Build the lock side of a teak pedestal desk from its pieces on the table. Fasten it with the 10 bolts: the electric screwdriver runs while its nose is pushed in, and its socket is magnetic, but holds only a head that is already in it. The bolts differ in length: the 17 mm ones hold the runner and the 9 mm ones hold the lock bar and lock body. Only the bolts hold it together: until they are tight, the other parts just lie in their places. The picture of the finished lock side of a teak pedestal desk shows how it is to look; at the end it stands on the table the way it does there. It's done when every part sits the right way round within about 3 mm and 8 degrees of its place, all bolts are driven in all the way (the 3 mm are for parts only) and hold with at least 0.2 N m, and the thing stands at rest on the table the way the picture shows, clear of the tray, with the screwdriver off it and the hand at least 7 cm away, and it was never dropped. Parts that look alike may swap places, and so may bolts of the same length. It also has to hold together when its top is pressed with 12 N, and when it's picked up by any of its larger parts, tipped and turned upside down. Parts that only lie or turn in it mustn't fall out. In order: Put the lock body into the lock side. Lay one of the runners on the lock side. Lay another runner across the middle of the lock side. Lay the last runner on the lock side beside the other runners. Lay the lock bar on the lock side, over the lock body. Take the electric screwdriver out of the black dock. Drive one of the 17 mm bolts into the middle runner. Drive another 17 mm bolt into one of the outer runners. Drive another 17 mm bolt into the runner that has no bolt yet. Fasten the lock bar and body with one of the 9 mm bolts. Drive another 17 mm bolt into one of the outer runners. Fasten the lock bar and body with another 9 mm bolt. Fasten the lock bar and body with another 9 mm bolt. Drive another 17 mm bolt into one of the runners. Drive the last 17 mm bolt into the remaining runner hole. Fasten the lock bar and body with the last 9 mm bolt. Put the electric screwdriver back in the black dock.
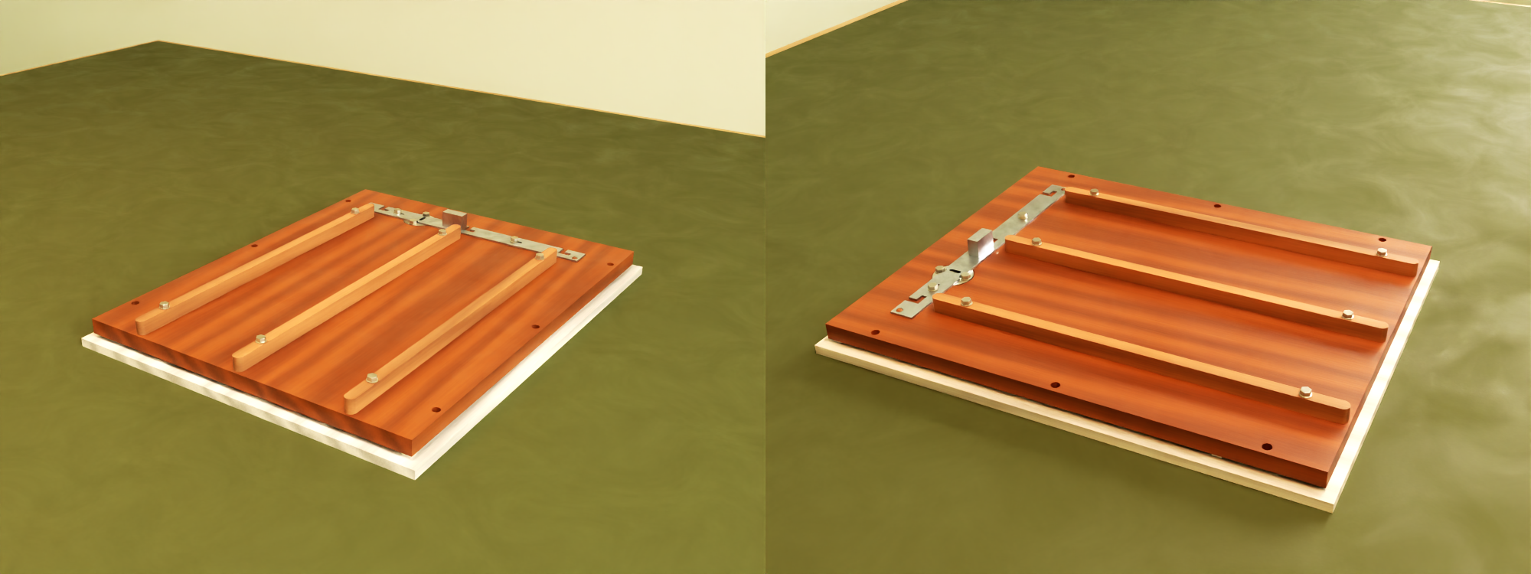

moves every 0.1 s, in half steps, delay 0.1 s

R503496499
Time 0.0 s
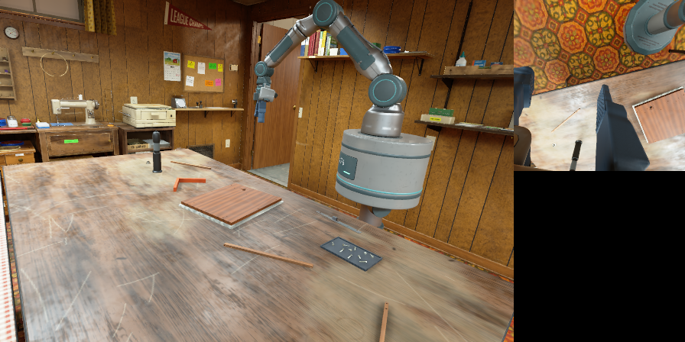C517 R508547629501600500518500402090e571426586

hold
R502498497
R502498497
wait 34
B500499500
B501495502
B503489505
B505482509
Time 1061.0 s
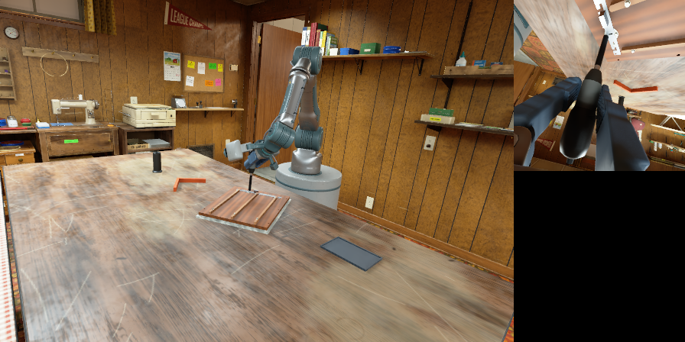C517 R495582540457563564418501443031e549474560

hold
hold
hold
hold
hold
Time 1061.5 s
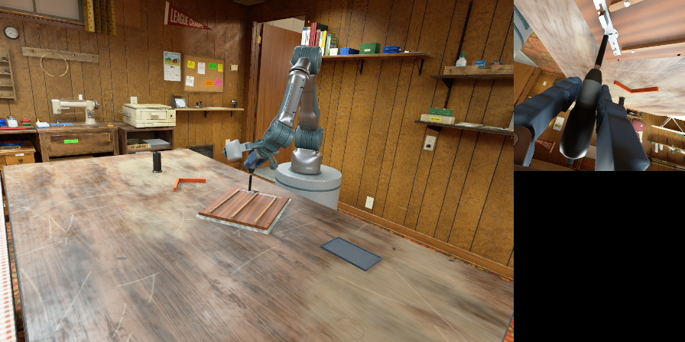C517 R495582540457564564417501444031e549474560

hold
hold
R499504502
hold
hold
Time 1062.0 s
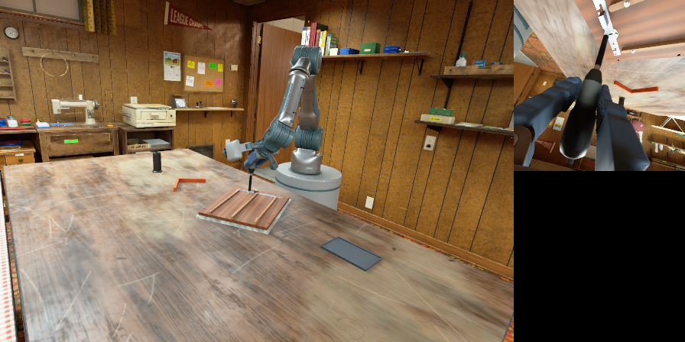C517 R495583540457563564417501444031e549474560

hold
hold
hold
hold
hold
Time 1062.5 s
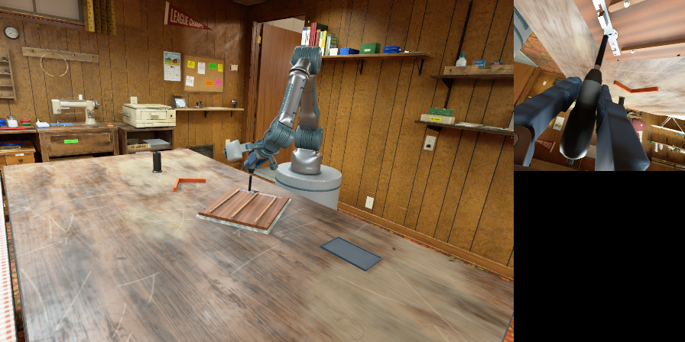C517 R495583540457563564417501444030e549474560

hold
hold
hold
hold
R499502504
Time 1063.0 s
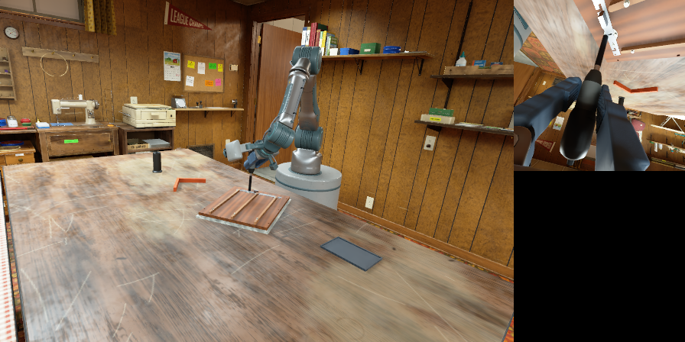C517 R495583540456563564418501443030e549474560

hold
hold
R501502503
R501504503
hold
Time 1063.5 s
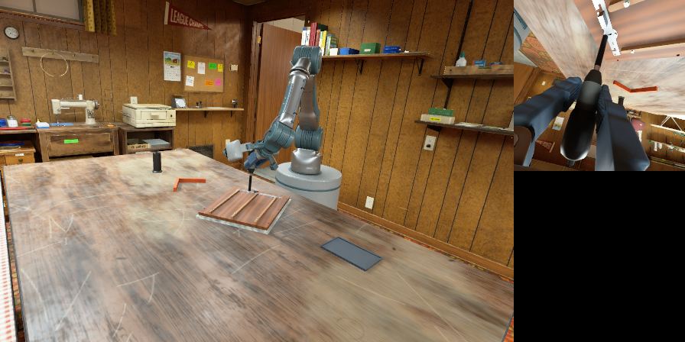C517 R495583540456563564418500443030e549474560

hold
hold
hold
hold
hold
hold
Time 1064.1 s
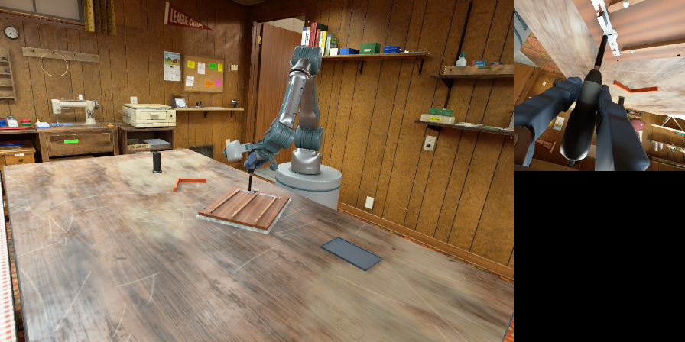C517 R495583540456563564417500444030e549474560

hold
R501500503
R501496503
R501492503
R499490504
